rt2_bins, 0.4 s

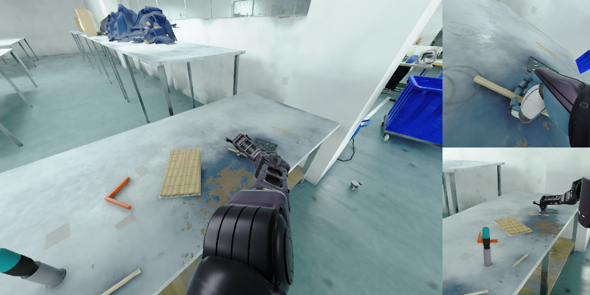R 199 -758 9, 21 -8 -98, -33 -94 0, 0, tips 14 29 90, 15 47 92, 6 37 54, -8 34 49, -18 34 44. Base. Head -70 39. Camera 78 -85 607, 26 -73 -63, -94 -33 0

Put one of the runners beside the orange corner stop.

0 128 128 158 128 128 128 255 128 129 128 128 128 128 128 129 127 127 129 127 128 128 128 128 128 128 128 128
